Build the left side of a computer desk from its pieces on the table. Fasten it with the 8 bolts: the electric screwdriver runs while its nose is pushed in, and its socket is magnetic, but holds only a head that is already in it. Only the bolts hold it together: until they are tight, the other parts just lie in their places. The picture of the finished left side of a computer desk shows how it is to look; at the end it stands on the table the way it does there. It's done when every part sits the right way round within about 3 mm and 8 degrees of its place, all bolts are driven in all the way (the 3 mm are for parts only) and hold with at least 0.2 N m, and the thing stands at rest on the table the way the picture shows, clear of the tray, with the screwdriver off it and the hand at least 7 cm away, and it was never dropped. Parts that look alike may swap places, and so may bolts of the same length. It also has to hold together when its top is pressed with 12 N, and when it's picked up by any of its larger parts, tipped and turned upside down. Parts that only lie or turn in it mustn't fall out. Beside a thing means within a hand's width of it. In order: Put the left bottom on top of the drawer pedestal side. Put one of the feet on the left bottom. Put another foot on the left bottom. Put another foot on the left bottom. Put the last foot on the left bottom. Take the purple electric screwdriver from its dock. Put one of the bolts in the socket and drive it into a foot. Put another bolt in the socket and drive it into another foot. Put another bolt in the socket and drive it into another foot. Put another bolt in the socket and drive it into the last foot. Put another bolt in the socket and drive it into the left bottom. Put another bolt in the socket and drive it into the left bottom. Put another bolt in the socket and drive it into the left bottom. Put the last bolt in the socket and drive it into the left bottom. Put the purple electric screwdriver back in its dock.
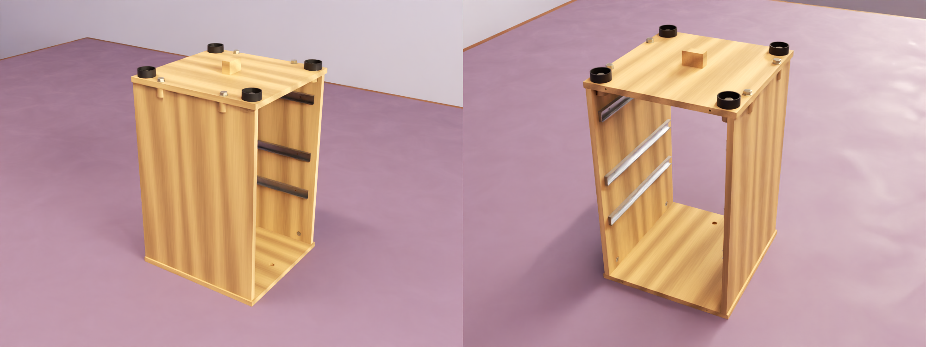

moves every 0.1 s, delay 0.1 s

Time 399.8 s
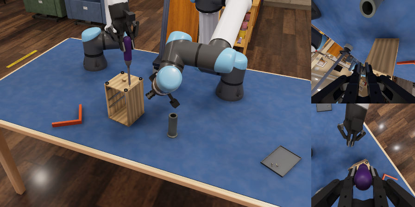C537 R473614497519594471416500445031 L506656484489566574427545449010

R500501501 L536507484494488486500
L536507485493488487500
R500500500 L535509485493488487500
R500500500 L535509484493488487500
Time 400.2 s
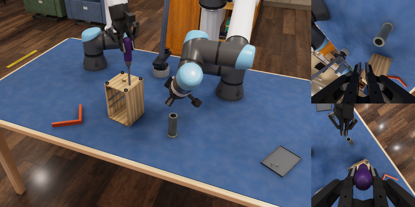C537 R473615498519594471416500445031 L522659477490575565448552432010

L535509484494487488500
L535509484493487489500
L536510484493487489500
L535510484493486489500
